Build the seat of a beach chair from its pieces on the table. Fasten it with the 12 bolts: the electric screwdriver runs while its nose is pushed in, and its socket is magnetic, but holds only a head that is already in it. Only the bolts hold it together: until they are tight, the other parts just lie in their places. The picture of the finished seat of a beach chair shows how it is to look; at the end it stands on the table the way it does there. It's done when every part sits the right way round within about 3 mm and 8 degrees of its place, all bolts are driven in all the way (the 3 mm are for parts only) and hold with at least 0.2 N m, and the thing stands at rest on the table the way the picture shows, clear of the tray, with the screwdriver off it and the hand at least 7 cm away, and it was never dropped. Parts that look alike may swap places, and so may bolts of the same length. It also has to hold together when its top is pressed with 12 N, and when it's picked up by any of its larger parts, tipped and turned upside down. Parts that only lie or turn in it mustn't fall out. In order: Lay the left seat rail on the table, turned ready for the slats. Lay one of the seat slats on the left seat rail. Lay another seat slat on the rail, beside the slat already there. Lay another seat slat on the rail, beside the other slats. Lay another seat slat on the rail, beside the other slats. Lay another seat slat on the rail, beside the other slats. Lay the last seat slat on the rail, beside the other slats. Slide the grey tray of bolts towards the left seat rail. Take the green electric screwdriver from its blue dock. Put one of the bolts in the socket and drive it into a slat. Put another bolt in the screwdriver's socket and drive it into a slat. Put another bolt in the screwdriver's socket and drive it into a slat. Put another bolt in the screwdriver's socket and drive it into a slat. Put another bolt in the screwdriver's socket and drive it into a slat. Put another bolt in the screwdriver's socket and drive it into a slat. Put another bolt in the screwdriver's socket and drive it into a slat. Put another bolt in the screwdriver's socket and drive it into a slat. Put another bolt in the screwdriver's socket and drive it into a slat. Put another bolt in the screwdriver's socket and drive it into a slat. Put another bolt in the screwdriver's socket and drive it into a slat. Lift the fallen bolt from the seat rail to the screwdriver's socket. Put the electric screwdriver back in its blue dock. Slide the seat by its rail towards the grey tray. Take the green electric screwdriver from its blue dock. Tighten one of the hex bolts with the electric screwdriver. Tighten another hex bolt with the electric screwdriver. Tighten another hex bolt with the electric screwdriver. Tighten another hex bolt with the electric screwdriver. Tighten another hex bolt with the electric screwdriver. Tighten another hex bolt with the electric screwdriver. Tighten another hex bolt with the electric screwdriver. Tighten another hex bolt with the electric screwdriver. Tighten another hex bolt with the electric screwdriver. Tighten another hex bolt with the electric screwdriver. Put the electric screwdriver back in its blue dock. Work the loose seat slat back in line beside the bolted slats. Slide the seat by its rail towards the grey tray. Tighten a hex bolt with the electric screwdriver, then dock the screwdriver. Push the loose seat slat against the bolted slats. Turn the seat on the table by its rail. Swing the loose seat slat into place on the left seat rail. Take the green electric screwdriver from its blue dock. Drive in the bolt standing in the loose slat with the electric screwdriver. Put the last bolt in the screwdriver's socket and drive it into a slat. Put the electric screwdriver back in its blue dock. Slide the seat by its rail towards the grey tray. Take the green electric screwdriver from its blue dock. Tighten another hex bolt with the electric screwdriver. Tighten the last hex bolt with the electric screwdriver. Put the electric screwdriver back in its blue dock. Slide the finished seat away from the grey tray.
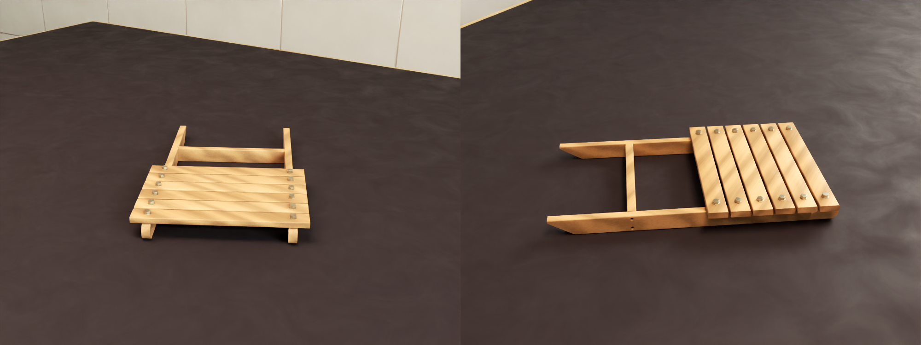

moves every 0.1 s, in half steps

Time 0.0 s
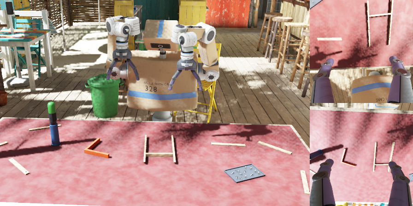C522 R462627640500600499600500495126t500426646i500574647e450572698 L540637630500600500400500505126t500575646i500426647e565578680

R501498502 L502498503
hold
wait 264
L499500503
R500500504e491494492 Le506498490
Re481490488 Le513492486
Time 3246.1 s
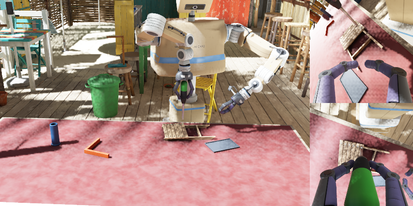C522 R541663669500600499597500524028t500478645i500522646e501564648 L588682657422562496537551578012t500515630i500486630e673617703

L451518491555458535500e471554503
L449520492555464535500
L447524492554468533500
L447526492549474529500
L454526497538480522500
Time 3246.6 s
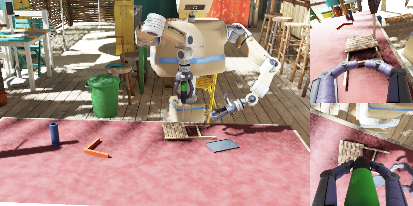C522 R541663669500600499597500524028t500478645i500522646e501564648 L574688654408539494499511599012t500515630i500486630e662632703

L458528499523488512500
L453534499510494506500
L455536498
L465530499
L479518500
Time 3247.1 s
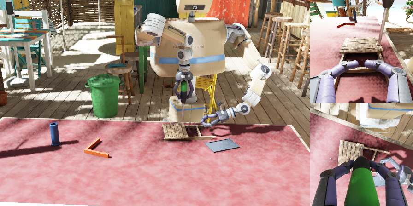C522 R540663669500600499597500524028t500478645i500522646e501564648 L564695653406533494493500600012t500515630i500486630e651639701

hold
hold
hold
hold
hold
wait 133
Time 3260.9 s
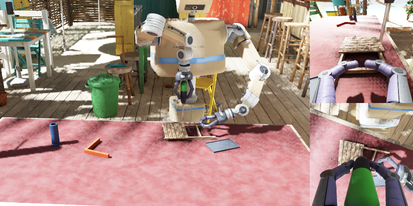C522 R540663669500600499597500524028t500478645i500522646e501564648 L563697653406534493493500600012t500515630i500486630e650639701

R498506504
R497518506
R500520507
R499514505e506508499
R499506503
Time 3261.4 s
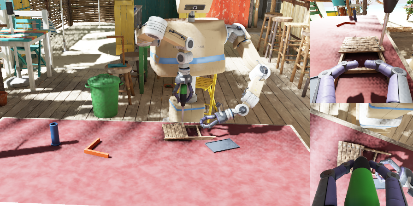C522 R540667670500600499597500524028t500478645i500522646e502567648 L563697653406534493493500600012t500515630i500486630e650639701

R499502503
hold
hold
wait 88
R501498502
R502500503
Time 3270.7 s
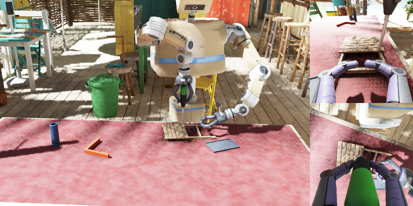C522 R540668670500600499597500524028t500478645i500522646e503567648 L563697653406534493493500600012t500515630i500486630e650639701

hold
R499498503
hold
hold
R499496503
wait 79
R499498503
hold
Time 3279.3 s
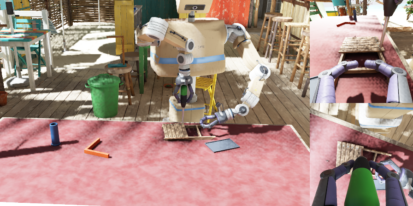C522 R541669670500600499597500524028t500478645i500522646e504568647 L563697653406534493493500600012t500515630i500486630e650639701

R499500503
hold
R499498503
R499500503
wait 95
R498500501
R498502501
